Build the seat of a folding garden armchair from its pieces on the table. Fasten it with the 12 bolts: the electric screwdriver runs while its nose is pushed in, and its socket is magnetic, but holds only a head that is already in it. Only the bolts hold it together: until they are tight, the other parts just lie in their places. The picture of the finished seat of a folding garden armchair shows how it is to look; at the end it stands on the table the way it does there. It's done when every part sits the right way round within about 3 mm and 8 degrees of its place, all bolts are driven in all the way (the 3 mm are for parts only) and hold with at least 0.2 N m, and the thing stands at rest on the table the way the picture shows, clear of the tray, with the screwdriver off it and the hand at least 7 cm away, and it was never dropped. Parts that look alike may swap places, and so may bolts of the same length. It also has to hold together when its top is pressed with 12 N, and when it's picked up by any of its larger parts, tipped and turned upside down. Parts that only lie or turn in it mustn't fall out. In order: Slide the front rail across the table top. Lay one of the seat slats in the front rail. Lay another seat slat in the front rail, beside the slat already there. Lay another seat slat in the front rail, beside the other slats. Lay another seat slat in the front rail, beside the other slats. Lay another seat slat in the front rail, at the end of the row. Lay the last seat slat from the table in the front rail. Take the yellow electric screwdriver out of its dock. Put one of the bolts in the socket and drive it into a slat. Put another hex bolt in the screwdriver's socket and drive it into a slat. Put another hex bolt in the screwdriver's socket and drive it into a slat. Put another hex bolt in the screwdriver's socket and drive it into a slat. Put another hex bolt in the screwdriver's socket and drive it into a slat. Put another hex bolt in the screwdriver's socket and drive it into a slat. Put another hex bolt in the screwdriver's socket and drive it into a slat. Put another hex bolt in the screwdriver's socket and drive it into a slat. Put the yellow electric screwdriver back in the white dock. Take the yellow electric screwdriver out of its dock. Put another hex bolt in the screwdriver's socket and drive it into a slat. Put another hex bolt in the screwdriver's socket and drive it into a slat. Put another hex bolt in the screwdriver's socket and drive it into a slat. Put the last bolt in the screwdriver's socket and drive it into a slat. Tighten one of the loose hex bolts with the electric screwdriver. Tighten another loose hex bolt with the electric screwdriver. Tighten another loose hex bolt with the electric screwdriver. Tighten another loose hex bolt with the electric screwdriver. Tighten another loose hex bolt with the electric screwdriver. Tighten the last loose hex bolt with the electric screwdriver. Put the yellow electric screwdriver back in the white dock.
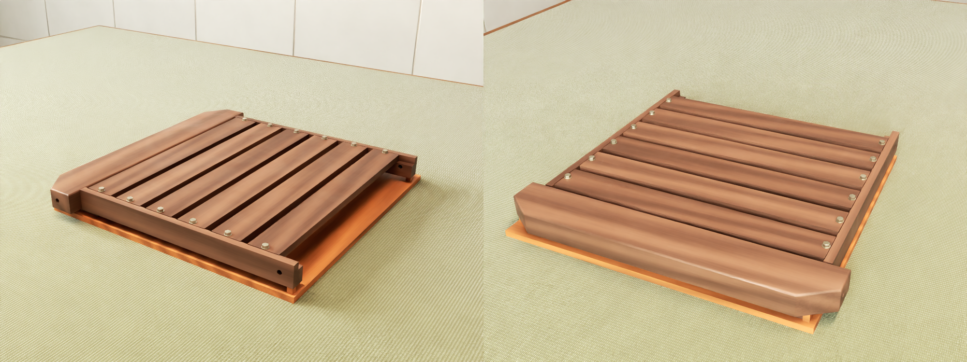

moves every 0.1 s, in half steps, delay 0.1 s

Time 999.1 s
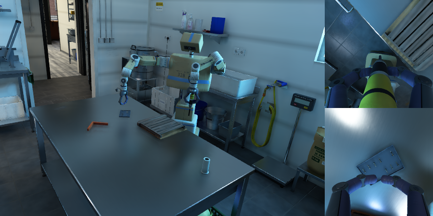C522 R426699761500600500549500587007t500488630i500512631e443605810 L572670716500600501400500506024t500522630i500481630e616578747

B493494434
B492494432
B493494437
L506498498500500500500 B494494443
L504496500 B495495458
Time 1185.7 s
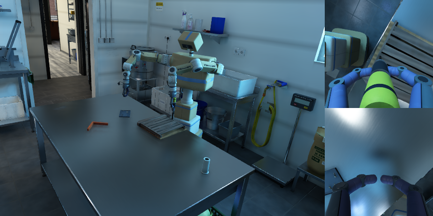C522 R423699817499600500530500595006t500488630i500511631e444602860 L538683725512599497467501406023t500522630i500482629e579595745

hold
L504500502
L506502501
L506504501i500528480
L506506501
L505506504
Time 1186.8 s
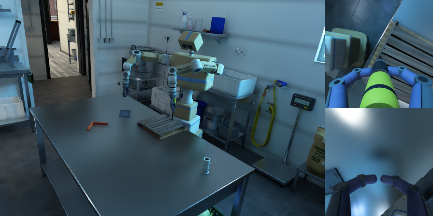C522 R423699817499600500530500595006t500488630i500511631e444602860 L538684725512599497467501406023t500522630i500481629e579595744

hold
hold
hold
hold
hold
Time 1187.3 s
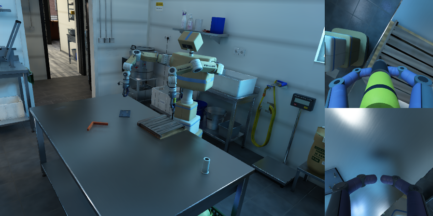C522 R423699817499600500530500595006t500488630i500511631e444603860 L538684725512599497467501406023t500522630i500481629e579595744

hold
hold
hold
hold
hold
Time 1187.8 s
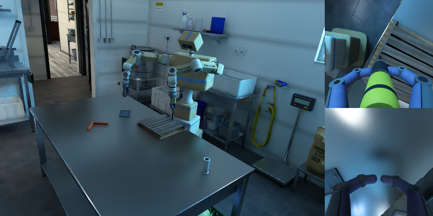C522 R423699817499600500530500595006t500488630i500511631e444602860 L538684725512599497467501406023t500522630i500481629e579595744

hold
hold
hold
hold
hold
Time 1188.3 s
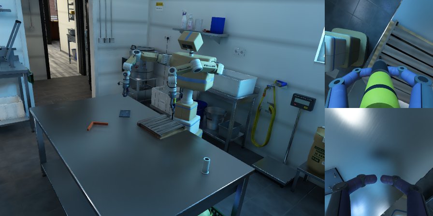C522 R423699817499600500530500595006t500488630i500511631e444602860 L538684725512599497467501406023t500522630i500481629e579595744

hold
hold
hold
hold
hold
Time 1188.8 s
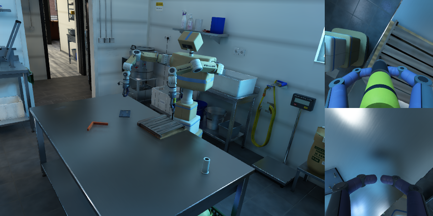C522 R423699817499600500530500595006t500488630i500511631e444602860 L538684725512599497467501406023t500522630i500481629e579595744

hold
hold
hold
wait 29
L506502501500498500500
L506500501503494501500
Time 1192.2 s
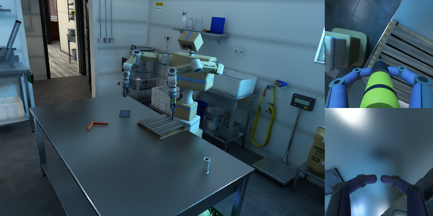C522 R423699817499600500530500595006t500488630i500511631e444602860 L538684725512599497467501406023t500522630i500481629e579595744

L504498502503490501500
L504496500502490499500
hold
L504496502500500500500
hold
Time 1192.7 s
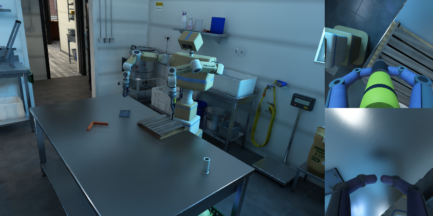C522 R423699817499600500530500595006t500488630i500511631e444602860 L538683725513599499473503404023t500522630i500482629e578596745

L507494503500496500500
L507492503500494500500
L505490504501500502500
L504488502501506502500
L504486502500502500500
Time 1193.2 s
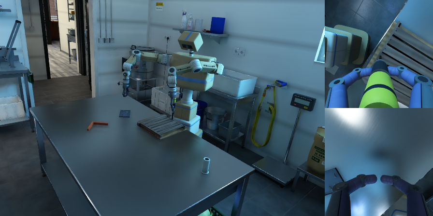C522 R423699817499600500530500595006t500488630i500511631e444602860 L537683725512599500473503404023t500522630i500482630e578596745

L502488503
hold
L504494502498498501500
hold
hold
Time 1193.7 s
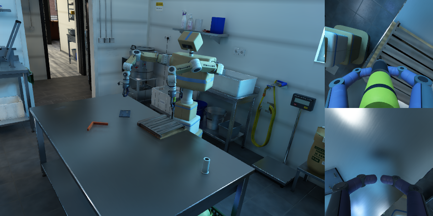C522 R423699817499600500530500595006t500488630i500511631e444602860 L537681725512599499473502404023t500522630i500482630e578595746

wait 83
L507494503
L507484503
L506478501
hold
hold
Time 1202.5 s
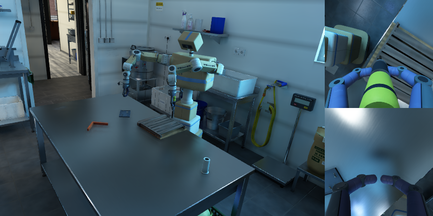C522 R423699817499600500530500595006t500488630i500511631e444602860 L537679725512599499474502404023t500522630i500482630e578594746

L507496503
hold
hold
hold
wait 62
L513490499
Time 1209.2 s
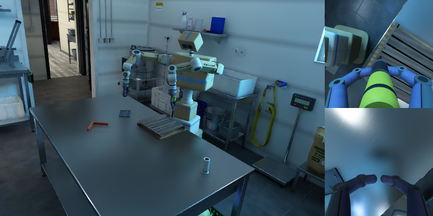C522 R423699817499600500530500595006t500488630i500511631e444602860 L537679725513599499474502404023t500522630i500482630e578593746

L531476492
L547460484
L564446478e552446467
L566444477
L556454483502500499500
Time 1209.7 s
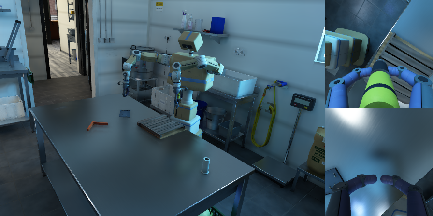C522 R423699817499600500530500595006t500488630i500511631e444603860 L547671721512599499474502404023t500522630i500482630e587586739

L534468490
L518484495
hold
hold
L504496502
hold
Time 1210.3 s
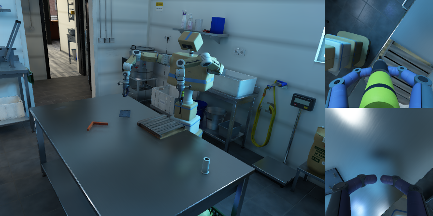C522 R423699817499600500530500595006t500488630i500511631e444603860 L552666719513599499473503404023t500522630i500482630e594580736

hold
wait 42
B500500507
B501500521
B501500538
B502499553
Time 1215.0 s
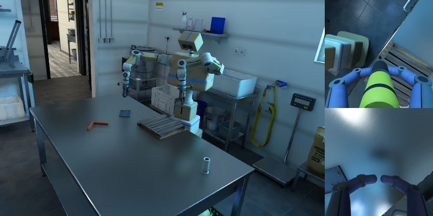C522 R424699811499600500526500597006t500488630i500511631e443603857 L556666718513599500477503403023t500522630i500482630e596580736

B502499564
B502500567
B502500566
B502500560
B502500546
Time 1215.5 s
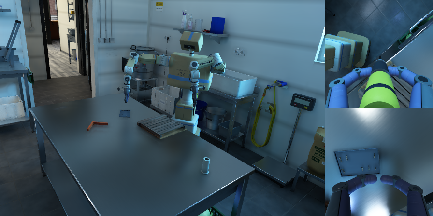C522 R432699775499600500503500600006t500488630i500511631e440603825 L582666715512599503500503400023t500522630i500482630e616580741

B501500531
hold
hold
L503496505
hold
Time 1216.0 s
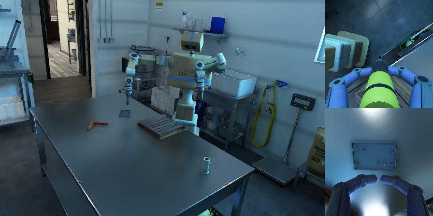C522 R436699764499600500496500600006t500488630i500511631e441603812 L590666715512599504507503400023t500522630i500482630e624580745

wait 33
Li500529479
hold
hold
hold
hold
hold
R503510501504498502500 L490496506500500504500
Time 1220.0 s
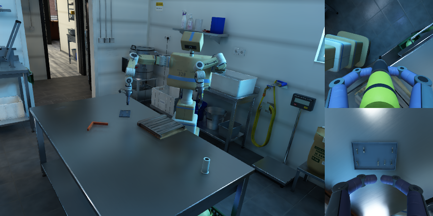C522 R436699765499600500496500600006t500488630i500511631e441603812 L590666715512599504507503400023t500522630i500482630e624580745

R504532500511494502500e519526455 L469498515500502512500
R504550500515490502500 L445502525501506521500
R506562498515490502500 L423504532502508529500
R504558500511492502500e529550453 L410502538504508536500
R503546501 L405498537502506537500
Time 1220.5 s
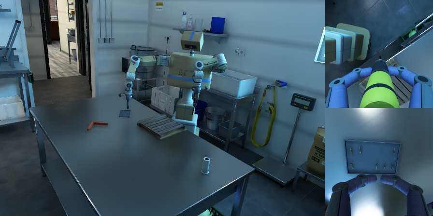C522 R436708764498600508491491599006t500488630i500511631e446609802 L581667718502600504504504400023t500522630i500482630e625581743

R504540502501498502500 L400498540502506537500e498524494
R503534501 L402496539502508537500
R504524502 L402498539502508537500
L403498538500508538500
R503498501 L403500541500508538500
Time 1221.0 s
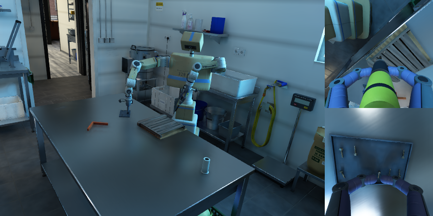C522 R437721764497599512489487599006t500488630i500511631e449617798 L552668729468595508495507400023t500522630i500482630e626588741

L405500541499506539500
L408500537498506537500
R502496503 L414500536498506534500
L424498529498504530500
L448496519498502523500e482526505
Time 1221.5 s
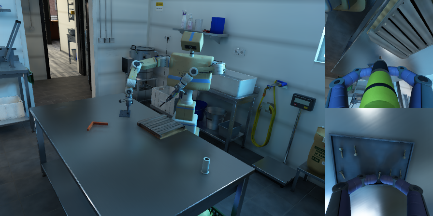C522 R437721764497599512489488599006t500488630i500511631e449617798 L526668739441580510487503401023t500522630i500482630e622600740

Re508504490 L470496512500502514500
hold
L500500504
L501492502498500501500
hold
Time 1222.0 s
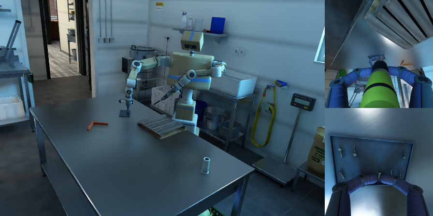C522 R436721764497599512489488599006t500488630i500511631e449617798 L518668741433573511486502401023t500522630i500482630e619604741

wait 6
R504496502
R504498502
R504500502
R503502501
hold
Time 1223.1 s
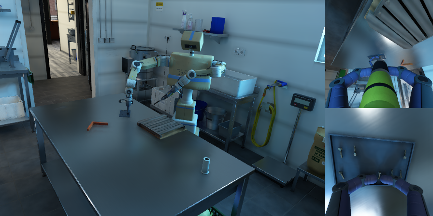C522 R437721764497599512489488599006t500488630i500511631e449618797 L518668741433573511486501401023t500522630i500482630e619604741

hold
Rt500504501i500495500
R503498501
R504498500i500494499
R504498500t500503501
R503498498t500499500i500497498
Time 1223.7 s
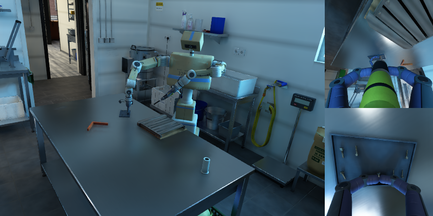C522 R437722763497599512489488599000t500493629i500507631e450618797 L518668741433573511486501401023t500522630i500482630e619604741

Rt500501499i500495497
R502498499496500500500
R502498499492500498500t500502499i500494497
R503498498490500499500
R505498497490500499500
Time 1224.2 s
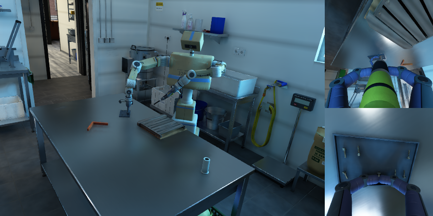C522 R437722762498600509489490599000t500493629i500507630e449618798 L518668741433573511486501401023t500522630i500482630e619604741

R502498496490500499500
R502498496490500499500
R503498498492500498500t500501499i500497498
Rt500501500i500499500
R503498501t500498500i500502500
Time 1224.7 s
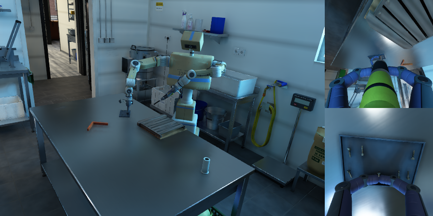C522 R437722761498600501489499599000t500493629i500506630e446617802 L518668741433573511486501401023t500522630i500482630e619604741

Rt500497500i500503500
hold
hold
Rt500504501i500496501
Ri500496501
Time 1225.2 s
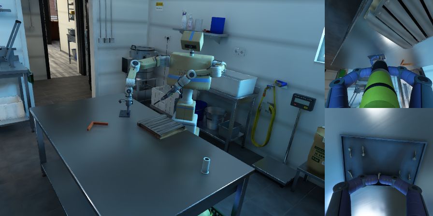C522 R437722760499600501489499599001t500490629i500508630e446617803 L518668741433573511486501401023t500522630i500482630e619604741

hold
Rt500499500i500499500
Rt500501498i500496497 L503496501
hold
Rt500503498i500495497
hold
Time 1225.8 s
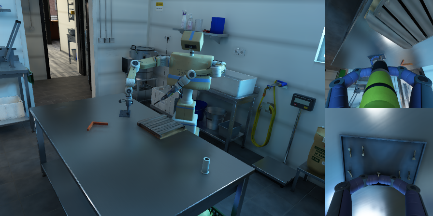C522 R437722760499600501489499599000t500492629i500506630e446617803 L518668741433573511486501401023t500522630i500482630e619604741

Rt500503499
hold
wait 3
Re500538512
R504496502
R500492507
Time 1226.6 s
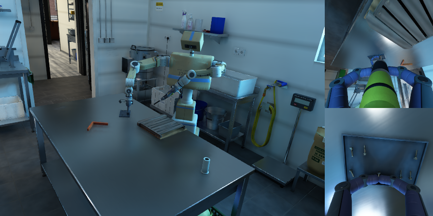C522 R437722760499600500489500599000t500492629i500506630e446620804 L518669741433573511486501401023t500522630i500482630e619604741

R502486503
R504480502
R504476502
R501474502
R501478502
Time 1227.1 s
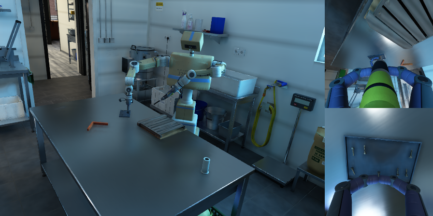C522 R437718760499600500489499599000t500493630i500506630e445620806 L518668741433573511486501401023t500522630i500482630e619604741

R501486502
hold
hold
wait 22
Ri500496498
hold
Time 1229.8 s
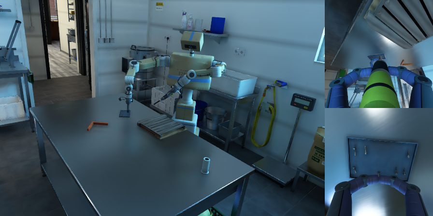C522 R437716760499600501489499599000t500493630i500506630e444619806 L518668741433573511486501401023t500522630i500482630e619604741

hold
R506492501499510498500
R510484501500526496500
R514476500500540493500
R515472498501548490500
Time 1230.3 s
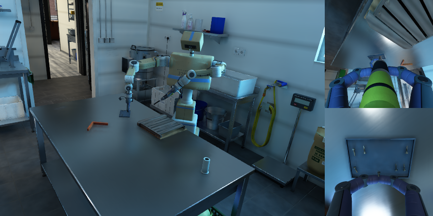C522 R438715760500600500497500600000t500493630i500506630e444619807 L518668741433573511486501401023t500522630i500482630e619604741

R517472496502552489500
R519474497502554489500
R521474496504554488500
R521476496504554488500
R523478495507552488500e504490488
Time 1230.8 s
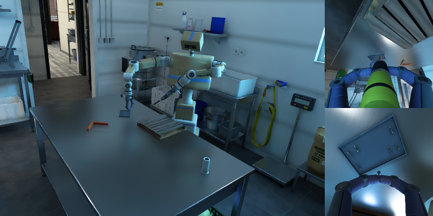C522 R442709758511599499546495588000t500493630i500506630e443618807 L518668741433573511486501401023t500522630i500482630e619604741

R524480497507552488500e506484487
R523480495509552487500
R523480495509552487500
R526486496511552488500e504500488
R526486493511552488500
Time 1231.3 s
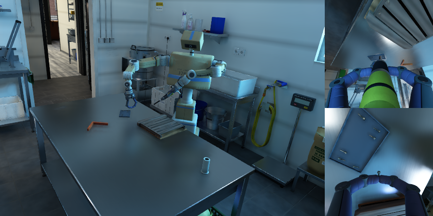C522 R447705757521598499578484560000t500493630i500506630e444616806 L518668741433573511486501401023t500522630i500482630e619603741

R529488493513552487500
R532488494513552487500e509500487
R532492494513552487500
R532494494516550488500e509500487
R532494494517550487500
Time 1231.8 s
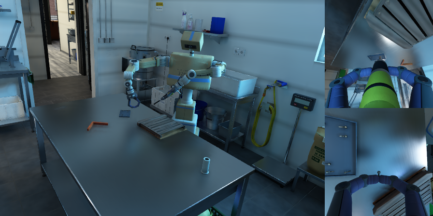C522 R455703754532595497594469511000t500493630i500506630e444615805 L518668741433573511486501401023t500522630i500482630e619604741

R532492494517550487500
R532492494517550487500
R530494495517550487500e508504490
R529494493520550487500
R530492495520548487500
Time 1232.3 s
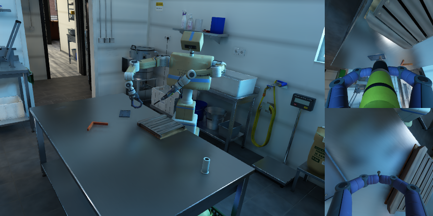C522 R463701752542591496584460464000t500493630i500506630e445617804 L518668741433573511485501401023t500522630i500482630e619604741

R530494495522548486500
R529494493522548486500e506508491
R532494494524546485500 L504494502
R532494494525546487500
R532494494525546487500 L501496502504496500500
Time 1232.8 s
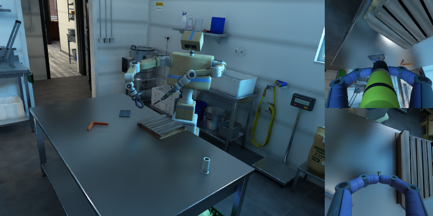C522 R470701749551586494555463425000t500493630i500506630e446619803 L518668741433573511486501401023t500522630i500482630e619604741

R532494494526546486500 L498500501512490500500
R532492494526544486500 L494502502518484498500
R531492492529544486500e506504491 L492502503522480498500
R531492492529544486500 L491502501524478497500
R529492493529542486500 L493502500524480497500
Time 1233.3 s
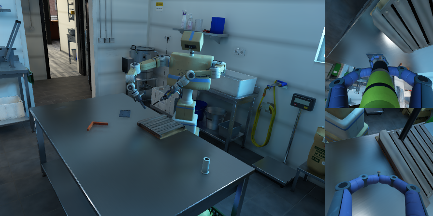C522 R478700746559581493515481403000t500493630i500506630e447622802 L516670741433573513498516401023t500522630i500482630e618606741

R528492496526538486500 L491500501525480498500
R525494498521530489500 L489506502525478498500
R518494498513518494500 L484508501521482496500
R510496501505508497500 L482510502513488499500
L486508504506494498500
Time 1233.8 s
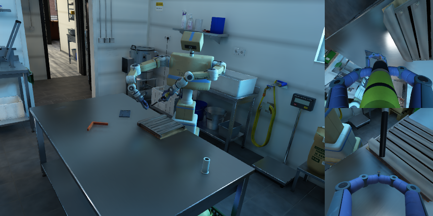C522 R483699745564577492488499401000t500493630i500506630e448625801 L512672741433572516514534407023t500522630i500482630e614611743

hold
hold
hold
hold
hold
hold
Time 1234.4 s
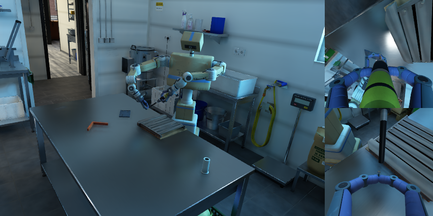C522 R483699745564576491487499401000t500493630i500506630e448625801 L510673741433572517517537409023t500522630i500482630e611612744

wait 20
L502496503503498501500
L498500504504496500500
L496504505508494497500
L494506506511492498500
L494506506511490498500
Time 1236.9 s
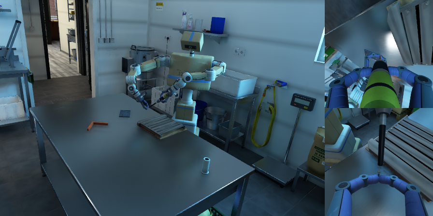C522 R483699745564576491487499401000t500493630i500506630e448625801 L509674742433572517520540410023t500522630i500482630e610613745

L494506506508492497500
R502494503 L497502507506494498500
L500500504504496500500i500528479
hold
hold
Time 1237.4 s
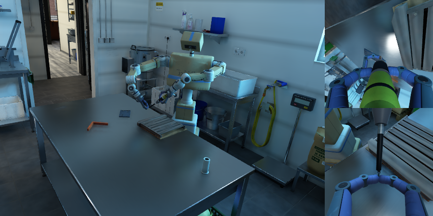C522 R483699745564576491487499401000t500493630i500506630e448625801 L507676742433572518526546415023t500522630i500482629e607615747

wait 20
L502496503
L499496503
L499496503
hold
L504496502
